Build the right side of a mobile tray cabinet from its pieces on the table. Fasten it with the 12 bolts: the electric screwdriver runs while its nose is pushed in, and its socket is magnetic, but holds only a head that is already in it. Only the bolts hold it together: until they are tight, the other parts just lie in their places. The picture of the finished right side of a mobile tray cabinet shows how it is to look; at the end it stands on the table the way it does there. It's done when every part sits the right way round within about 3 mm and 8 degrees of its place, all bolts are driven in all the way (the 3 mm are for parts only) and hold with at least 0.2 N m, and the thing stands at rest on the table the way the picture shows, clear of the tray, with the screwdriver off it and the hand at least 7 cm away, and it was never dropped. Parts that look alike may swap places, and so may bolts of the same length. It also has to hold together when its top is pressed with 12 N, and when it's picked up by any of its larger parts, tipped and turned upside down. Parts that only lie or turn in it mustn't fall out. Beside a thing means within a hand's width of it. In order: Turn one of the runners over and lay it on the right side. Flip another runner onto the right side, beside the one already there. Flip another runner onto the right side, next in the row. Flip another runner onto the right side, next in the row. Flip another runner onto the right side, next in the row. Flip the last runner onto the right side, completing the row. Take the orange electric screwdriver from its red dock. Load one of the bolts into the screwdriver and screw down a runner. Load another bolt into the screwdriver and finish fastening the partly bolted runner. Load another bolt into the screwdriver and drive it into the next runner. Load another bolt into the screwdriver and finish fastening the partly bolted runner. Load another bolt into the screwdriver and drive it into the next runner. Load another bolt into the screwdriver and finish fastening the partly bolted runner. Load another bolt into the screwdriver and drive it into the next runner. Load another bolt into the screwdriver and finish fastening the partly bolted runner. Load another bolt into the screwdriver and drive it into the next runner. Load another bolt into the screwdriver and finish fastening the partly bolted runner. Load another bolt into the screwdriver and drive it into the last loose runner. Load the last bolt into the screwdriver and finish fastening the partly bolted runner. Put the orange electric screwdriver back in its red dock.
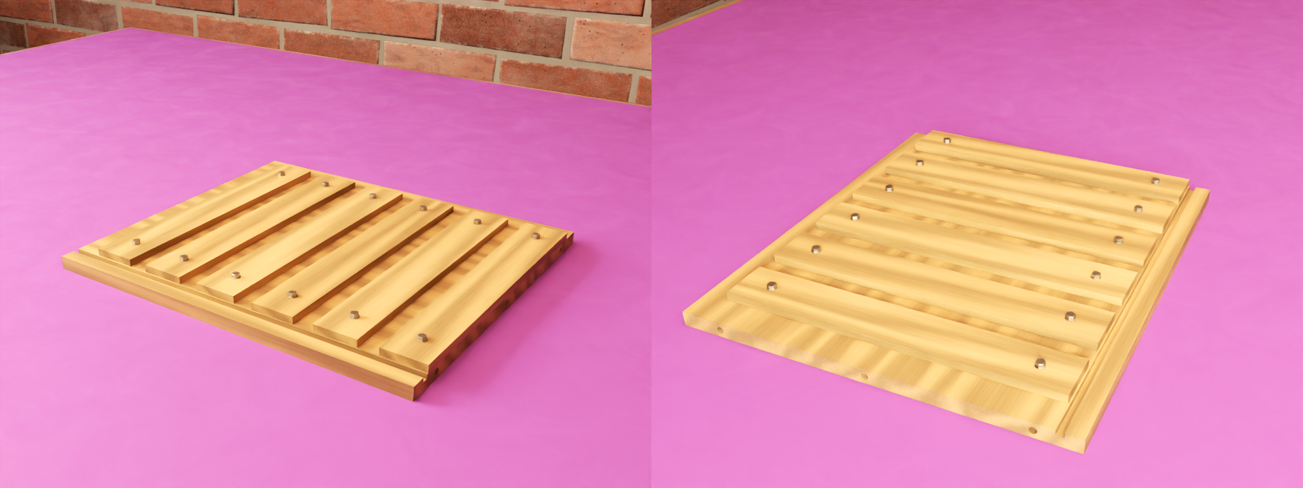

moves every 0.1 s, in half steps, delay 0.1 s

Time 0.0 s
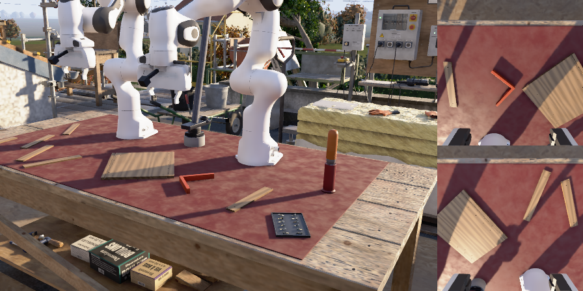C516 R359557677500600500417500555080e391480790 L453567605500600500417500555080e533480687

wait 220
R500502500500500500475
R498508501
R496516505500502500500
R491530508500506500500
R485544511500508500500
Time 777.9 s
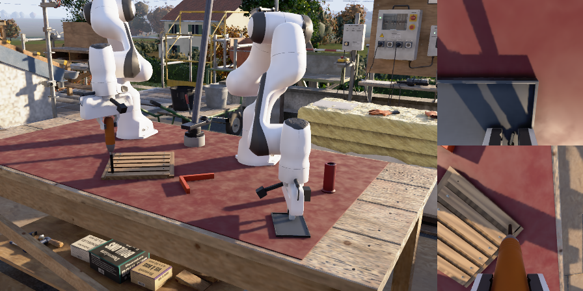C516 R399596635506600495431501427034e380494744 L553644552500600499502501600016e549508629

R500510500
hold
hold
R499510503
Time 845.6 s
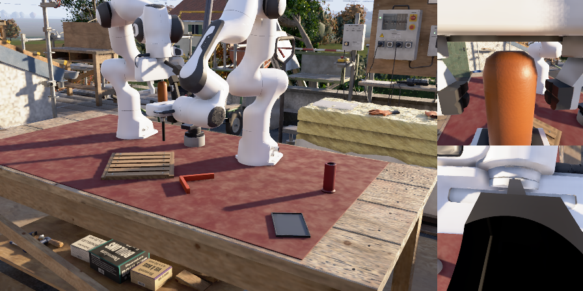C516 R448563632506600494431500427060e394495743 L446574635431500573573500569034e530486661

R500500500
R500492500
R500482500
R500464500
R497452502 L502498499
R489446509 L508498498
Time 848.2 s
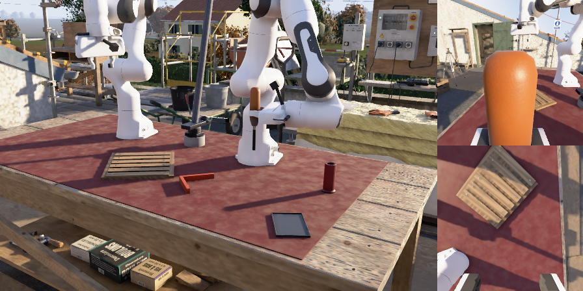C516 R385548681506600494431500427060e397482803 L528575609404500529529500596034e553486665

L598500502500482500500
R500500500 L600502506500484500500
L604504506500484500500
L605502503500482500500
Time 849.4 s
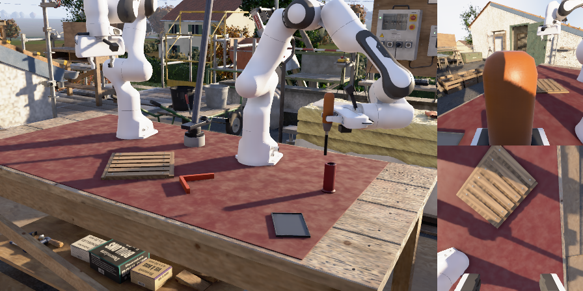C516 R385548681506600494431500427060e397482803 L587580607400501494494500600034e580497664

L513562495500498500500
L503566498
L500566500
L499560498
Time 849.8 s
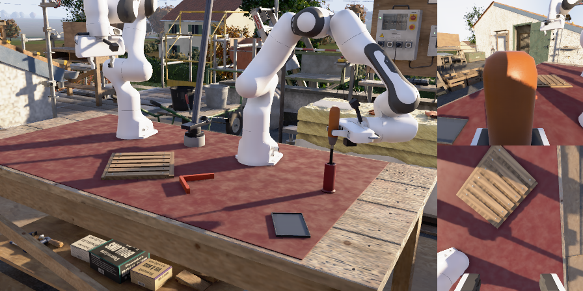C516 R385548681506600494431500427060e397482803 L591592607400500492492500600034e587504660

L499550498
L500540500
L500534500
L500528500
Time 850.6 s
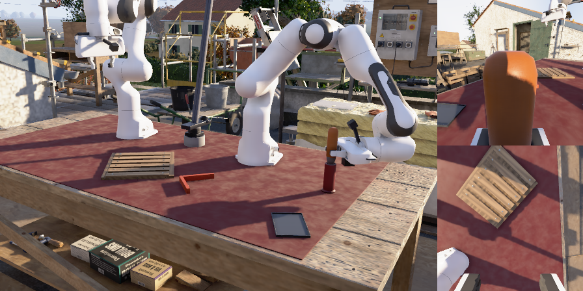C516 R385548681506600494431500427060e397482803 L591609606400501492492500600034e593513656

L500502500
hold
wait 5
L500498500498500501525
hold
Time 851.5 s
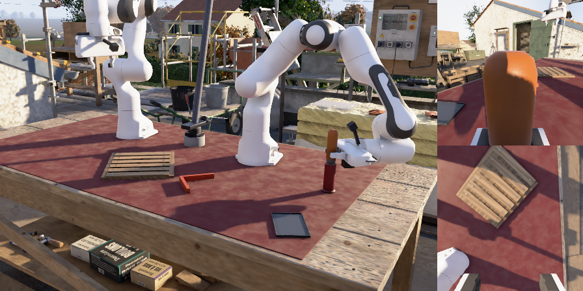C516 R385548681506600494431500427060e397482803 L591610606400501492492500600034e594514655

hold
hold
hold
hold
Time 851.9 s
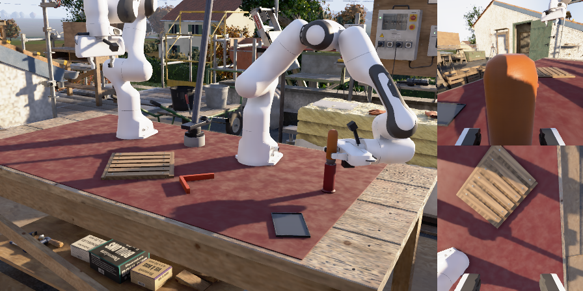C516 R385548681506600494431500427060e397482803 L591610606400500492492501600059e594514655

hold
L505502502
L514500501
L526500501
L538500502
L549502505
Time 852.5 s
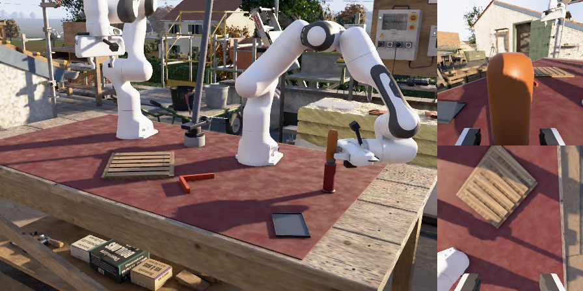C516 R385548681506600494431500427060e397482803 L594610607400500492492501600059e595515656

L556500505
L554500506
L544500505
L531502501
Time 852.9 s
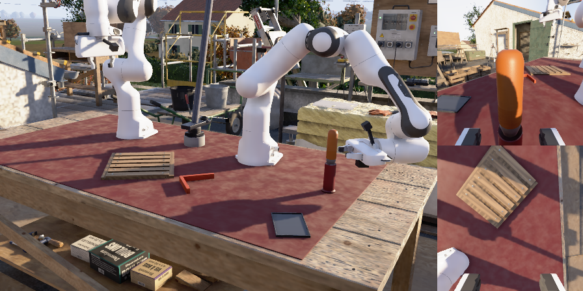C516 R385548681506600494431500427060e397482803 L605610608400501492492501600059e599520656

L518500499
L509500500
hold
hold
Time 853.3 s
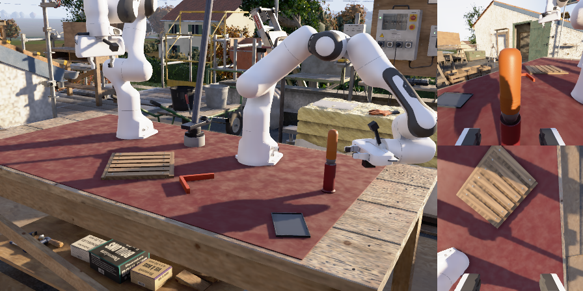C516 R385548681506600494431500427060e397482803 L610610608400500492492501600059e601523657

hold
hold
hold
hold
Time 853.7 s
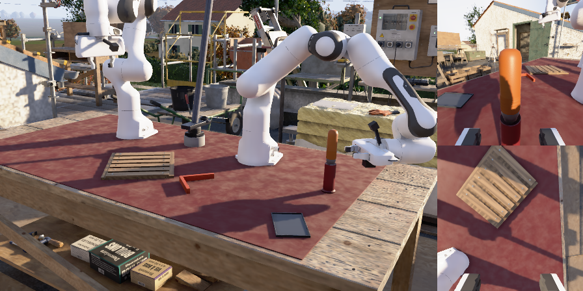C516 R385548681506600494431500427060e397482803 L610610608400500492492501600059e601523657

hold
hold
hold
hold
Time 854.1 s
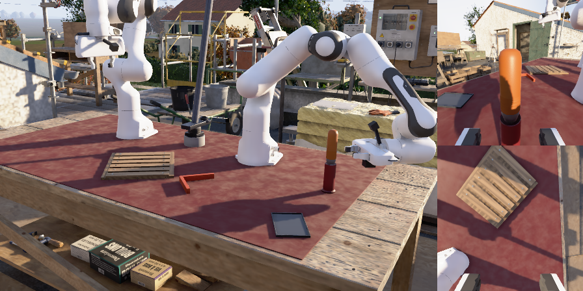C516 R385548681506600494431500427060e397482803 L610610608400500492492501600059e601523657

done
